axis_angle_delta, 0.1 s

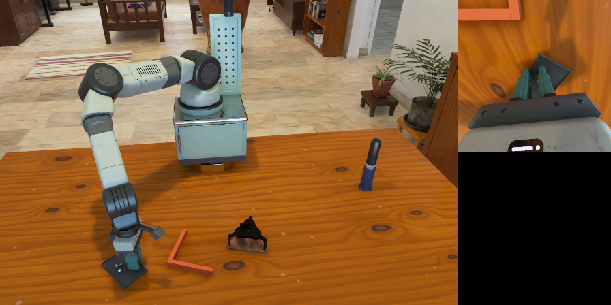R 500 -244 22, -1 1 -100, 99 -17 -1, 19. Camera 1198 -45 817, -83 8 -55, 10 99 -1

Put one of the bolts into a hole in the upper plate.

position: 0.0 0.0 -0.4; rotation: -0.26 -0.70 0.66 0.2
